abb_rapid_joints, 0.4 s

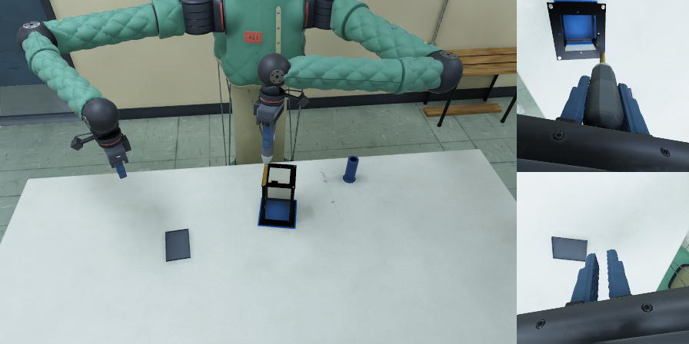R joints 97 74 -96 112 92 -90 103, 682 -477 272, 0 0 -100, -90 -43 0, 12. L joints 92 28 -81 115 -94 94 -28, 672 -42 352, 17 -7 -98, 90 -40 19, 32. Torso joints 677. Base. Camera 1534 -140 1114, -69 5 -72, 8 100 -1
T_ROB_R: MoveAbsJ [96.9,73.8,-95.7,111.9,91.6,-89.8,102.6], vmax, fine, tool0;
T_ROB_R: g_MoveTo 12.1;
T_ROB_L: MoveAbsJ [91.7,28.3,-81.1,114.7,-94.1,93.5,-27.9], vmax, fine, tool0;
T_ROB_L: g_MoveTo 32.2;
Set_torso [676.7];
Set_base [0.0,0.0,0.0];

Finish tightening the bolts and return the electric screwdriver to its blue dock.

T_ROB_R: MoveAbsJ [96.9,73.7,-95.7,111.8,91.7,-89.9,102.6], vmax, fine, tool0;
T_ROB_L: MoveAbsJ [91.5,27.4,-81.3,112.4,-92.6,94.3,-29.2], vmax, fine, tool0;
T_ROB_L: g_MoveTo 17.8;
